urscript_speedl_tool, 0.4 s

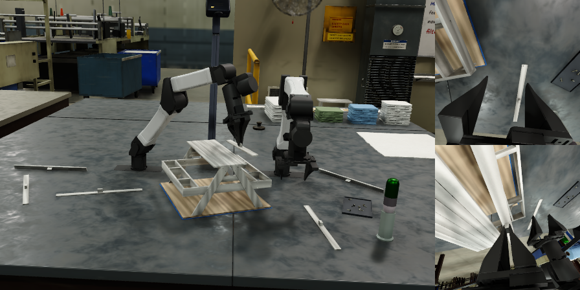R 89 392 1441, 25 89 -38, 95 -15 28, 7. L 266 478 1344, 1 100 1, 100 -1 -5, 75. Camera 589, 1 27 96, 100 -3 0

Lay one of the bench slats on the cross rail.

speedl(in_tool([0.093, 0.044, 0.098, 0.20, 0.12, -0.25]), a=5) # right
rq_move(255) # right
speedl(in_tool([0.000, 0.000, 0.000, 0.00, 0.00, 0.00]), a=5) # left
rq_move(0) # left
